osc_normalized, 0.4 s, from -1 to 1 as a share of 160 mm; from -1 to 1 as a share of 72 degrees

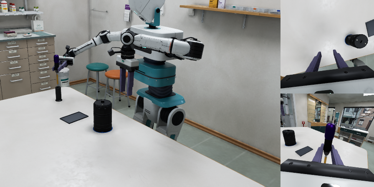R 507 -480 233, 69 70 -17, 71 -71 0, 29. L 440 298 309, 2 0 -100, 0 -100 0, 52. Base. Camera 1179 1447 805, -55 -76 -35, -82 57 4

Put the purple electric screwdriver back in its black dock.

[-0.001, 0.004, -0.161, 0.000, 0.000, 0.000, 1.00, 0.000, 0.000, 0.000, 0.000, 0.000, 0.000, 0.19, 0.000, 0.000, 0.000]
